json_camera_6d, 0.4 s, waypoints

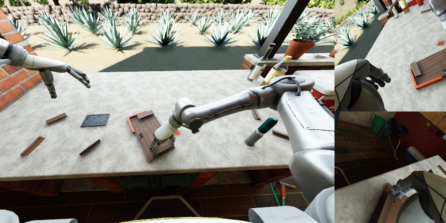R -15 175 558, -1 69 72, -88 33 -33, 98, tips 9 -6 134, 26 108 135, 7 109 136, -11 47 60. L -399 -89 464, 0 69 72, -74 49 -47, 104, tips 9 10 133, 25 -112 135, 6 -113 135, -11 -113 132. Base. Camera 557, 0 -69 -72
{"right": {"position": [-0.015, 0.175, 0.558], "rotation": [0.468, 0.643, -0.606, -0.883, 0.329, -0.333], "gripper": 0.098, "thumb": [0.009, -0.006, 0.134], "index": [0.026, 0.108, 0.135], "middle": [0.007, 0.109, 0.136], "ring": [-0.011, 0.047, 0.060]}, "left": {"position": [-0.399, -0.089, 0.464], "rotation": [0.675, 0.533, -0.510, -0.738, 0.485, -0.469], "gripper": 0.104, "thumb": [0.009, 0.010, 0.133], "index": [0.025, -0.112, 0.135], "middle": [0.006, -0.113, 0.135], "ring": [-0.011, -0.113, 0.132]}, "base": [0.000, 0.000, 0.000]}

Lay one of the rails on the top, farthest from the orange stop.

{"right": {"position": [-0.016, 0.179, 0.562], "rotation": [0.469, 0.642, -0.606, -0.883, 0.330, -0.334], "gripper": 0.083, "thumb": [0.007, 0.008, 0.136], "index": [0.025, 0.100, 0.137], "middle": [0.007, 0.103, 0.136], "ring": [-0.011, 0.046, 0.060]}, "left": {"position": [-0.399, -0.089, 0.465], "rotation": [0.675, 0.534, -0.510, -0.738, 0.485, -0.469], "gripper": 0.104, "thumb": [0.009, 0.010, 0.133], "index": [0.025, -0.112, 0.134], "middle": [0.006, -0.113, 0.135], "ring": [-0.011, -0.113, 0.132]}, "base": [0.000, 0.000, 0.000]}
